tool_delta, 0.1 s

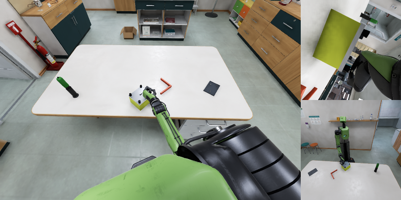R 5 623 524, 27 18 95, -96 0 28, 0, tips 17 40 106, 19 51 108, 7 44 71, -10 40 64. Base. Head -22 56. Camera 1505, 0 83 56, 100 0 0

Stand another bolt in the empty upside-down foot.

R501499498500500500500t500502499i500498499m500500498r500501499 B500500500 E500499
